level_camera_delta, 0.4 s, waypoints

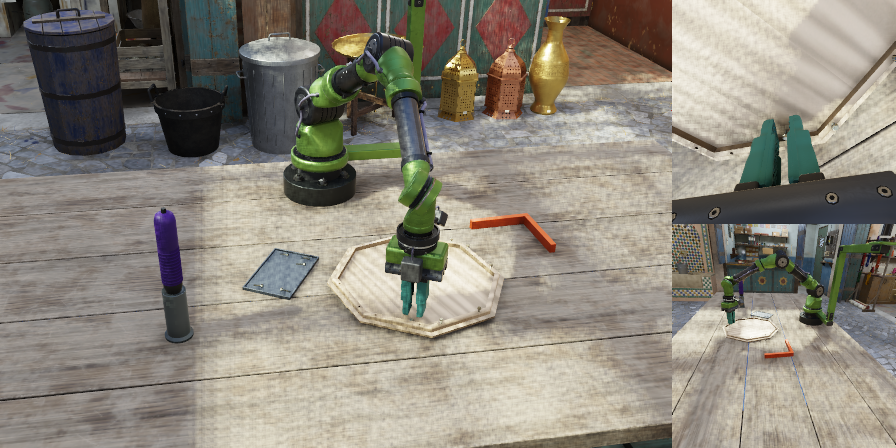R 139 729 988, 2 100 -1, 95 -2 -32, 13. Camera 1527, 0 50 87, 100 -1 0

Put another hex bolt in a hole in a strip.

R496505501492500477499
